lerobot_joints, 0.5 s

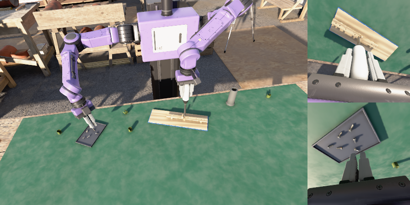R joints 114 89 52 98 -59 -70 -17, 484 -462 59, 27 25 -93, -65 76 2, 9. L joints 130 10 53 91 -24 -81 -98, 485 16 193, -1 1 -100, 1 -100 -1, 32. Torso joints 680. Base. Camera 1143 -174 779, -73 4 -68, 11 99 -7
{"right_j1.pos": 114.4, "right_j2.pos": 89.1, "right_j3.pos": 52.4, "right_j4.pos": 98.3, "right_j5.pos": -58.7, "right_j6.pos": -69.9, "right_j7.pos": -16.9, "right_grip.pos": 10, "left_j1.pos": 130.5, "left_j2.pos": 10.0, "left_j3.pos": 52.9, "left_j4.pos": 91.0, "left_j5.pos": -23.7, "left_j6.pos": -80.8, "left_j7.pos": -98.1, "left_grip.pos": 34, "t1.pos": 679.9, "forward.pos": 0.0, "left.pos": 0.0, "turn_left.pos": 0.0}

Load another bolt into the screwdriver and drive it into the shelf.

{"right_j1.pos": 113.1, "right_j2.pos": 88.4, "right_j3.pos": 51.0, "right_j4.pos": 97.3, "right_j5.pos": -59.9, "right_j6.pos": -66.8, "right_j7.pos": -19.8, "right_grip.pos": 10, "left_j1.pos": 130.6, "left_j2.pos": 10.0, "left_j3.pos": 53.0, "left_j4.pos": 91.0, "left_j5.pos": -23.6, "left_j6.pos": -80.9, "left_j7.pos": -98.1, "left_grip.pos": 23, "t1.pos": 680.0, "forward.pos": 0.0, "left.pos": 0.0, "turn_left.pos": 0.0}
